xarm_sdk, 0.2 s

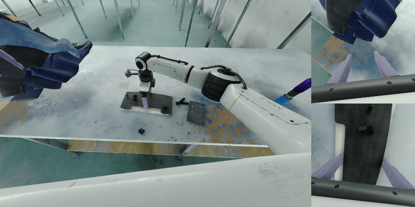R 552 -3 22, 1 0 -100, 97 -25 1, 115. L 588 582 257, 38 27 -88, 59 -81 1, 66. Base. Head -6 54. Camera 143 -8 531, 59 -6 -81, -10 -99 0
right.set_servo_cartesian([551.9, -2.7, 21.8, 179.7, 0.0, 75.7])
right.set_gripper_position(765)
left.set_servo_cartesian([588.2, 582.5, 257.0, 179.6, -27.8, 36.2])
left.set_gripper_position(437)
base.move(0.0, 0.0, 0.0)
head.move(-6.0, 54.0)

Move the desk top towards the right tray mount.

right.set_servo_cartesian([552.9, -2.8, 30.8, 179.7, 0.0, 75.7])
right.set_gripper_position(582)
left.set_servo_cartesian([588.2, 582.5, 256.9, 179.6, -27.8, 36.2])
